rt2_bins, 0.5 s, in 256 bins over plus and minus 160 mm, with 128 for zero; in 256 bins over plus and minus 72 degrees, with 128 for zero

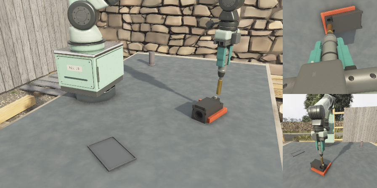R 573 31 216, -1 0 -100, -40 -92 0, 31. Camera 638 -919 476, -36 84 -40, 92 39 -1

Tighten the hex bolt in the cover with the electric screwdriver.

0 126 123 124 134 130 128 199
